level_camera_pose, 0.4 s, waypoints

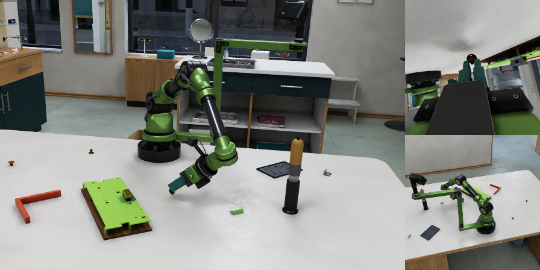R -64 567 1236, -68 64 35, -47 -2 -88, 10. Camera 612, 1 31 95, 100 -4 0
R484642559432564535453498412010

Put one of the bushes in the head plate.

R487642556420543541454500411008
